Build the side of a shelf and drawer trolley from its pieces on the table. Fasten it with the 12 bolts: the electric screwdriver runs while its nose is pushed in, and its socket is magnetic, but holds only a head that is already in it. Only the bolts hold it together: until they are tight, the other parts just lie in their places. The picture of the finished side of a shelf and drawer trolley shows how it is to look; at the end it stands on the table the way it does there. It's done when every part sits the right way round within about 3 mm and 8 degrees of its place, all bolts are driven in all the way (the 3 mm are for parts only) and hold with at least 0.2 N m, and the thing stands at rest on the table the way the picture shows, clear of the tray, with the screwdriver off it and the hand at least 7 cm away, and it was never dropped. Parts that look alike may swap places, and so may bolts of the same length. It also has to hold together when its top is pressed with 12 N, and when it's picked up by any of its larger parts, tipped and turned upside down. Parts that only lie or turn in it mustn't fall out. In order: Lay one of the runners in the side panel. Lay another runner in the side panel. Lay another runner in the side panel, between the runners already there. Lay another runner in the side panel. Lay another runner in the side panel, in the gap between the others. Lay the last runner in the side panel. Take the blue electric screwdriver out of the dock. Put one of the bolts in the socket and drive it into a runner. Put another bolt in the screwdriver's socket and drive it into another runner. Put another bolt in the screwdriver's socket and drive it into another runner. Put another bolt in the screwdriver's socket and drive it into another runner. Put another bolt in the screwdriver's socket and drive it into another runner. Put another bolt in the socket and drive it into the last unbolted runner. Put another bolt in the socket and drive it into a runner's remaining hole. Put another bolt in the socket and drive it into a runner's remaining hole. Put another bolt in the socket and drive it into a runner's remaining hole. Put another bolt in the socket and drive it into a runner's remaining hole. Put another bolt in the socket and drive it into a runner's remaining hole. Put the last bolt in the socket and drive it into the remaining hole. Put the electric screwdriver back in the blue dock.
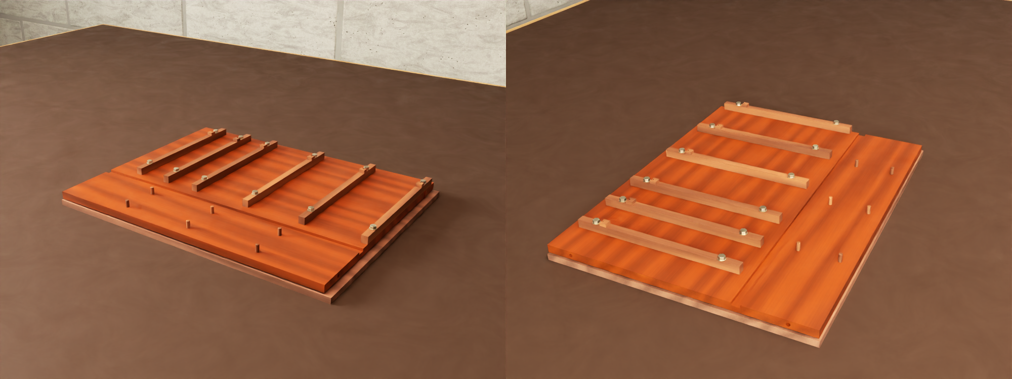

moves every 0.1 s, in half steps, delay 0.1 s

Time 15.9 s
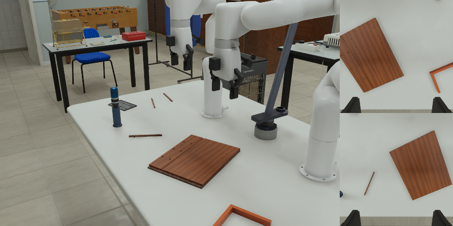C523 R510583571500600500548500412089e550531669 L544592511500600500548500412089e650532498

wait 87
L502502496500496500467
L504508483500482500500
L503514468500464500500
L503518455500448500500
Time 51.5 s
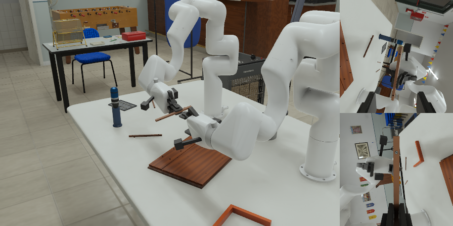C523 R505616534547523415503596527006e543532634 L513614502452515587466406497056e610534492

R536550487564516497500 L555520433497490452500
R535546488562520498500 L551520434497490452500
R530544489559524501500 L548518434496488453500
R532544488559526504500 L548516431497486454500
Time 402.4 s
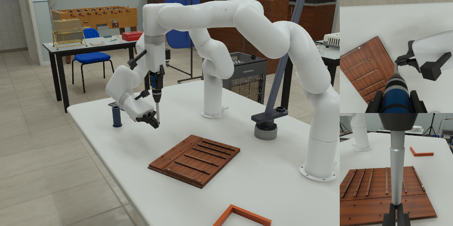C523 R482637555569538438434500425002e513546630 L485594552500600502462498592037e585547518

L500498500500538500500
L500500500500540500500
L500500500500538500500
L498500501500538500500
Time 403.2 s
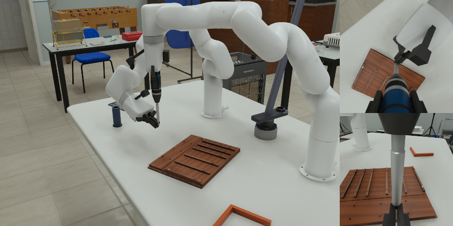C523 R482637555569538438434499425002e513546630 L485594552501600502515498599037e583548517

L501498502500538500500
L500498500500538500500
L500498500502538499500
L498498501502538499500
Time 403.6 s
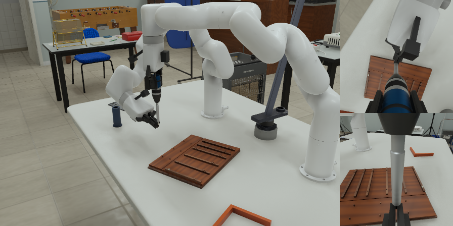C523 R482637555569538438434499425002e513546630 L485594552502600501542498591037e583549517

L498498501500536500500
L500498503500524500500
L500496500
hold
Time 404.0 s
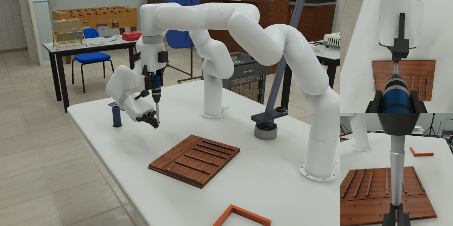C523 R482637555569538438434500425002e513546630 L485594553502600501560498580037e581550517

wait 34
L500498500
hold
hold
hold
hold
hold
hold
hold
hold
hold
R500502500500500500514
R500502500500500500504
L501498502
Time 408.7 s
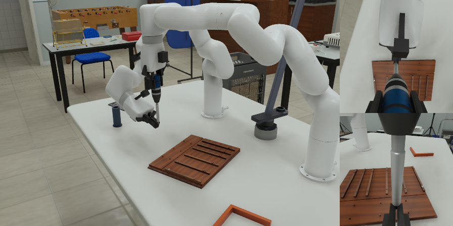C523 R482637555569538438434500425002e512546630 L484594552502600501560498580037e581550517

hold
hold
hold
hold
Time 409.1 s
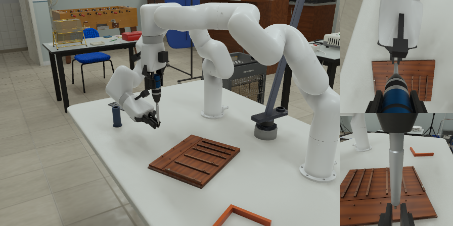C523 R482637555569538438434500425010e512546630 L485594553502600501560498580037e582550517

hold
hold
hold
hold
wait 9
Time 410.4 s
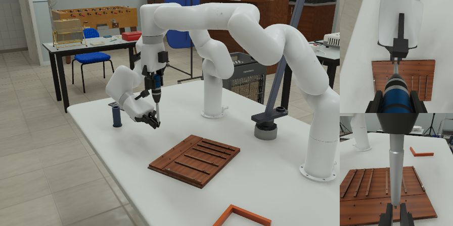C523 R482637555569538438434500425010e513546630 L485594553502600501560498580037e581550517

hold
hold
hold
hold
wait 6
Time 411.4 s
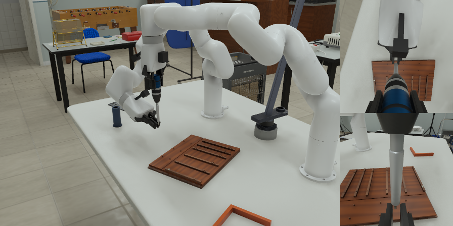C523 R482637555569538438434500425010e512546630 L485594553502600501560498580037e581550517

hold
hold
hold
hold
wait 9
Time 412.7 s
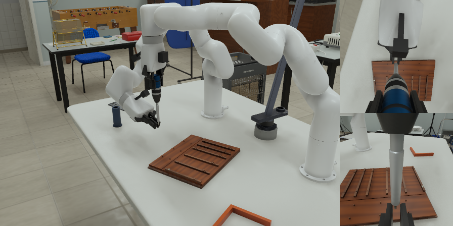C523 R482637555569538438434500425010e512546630 L485594553502600501560498580037e581550517

hold
hold
hold
hold
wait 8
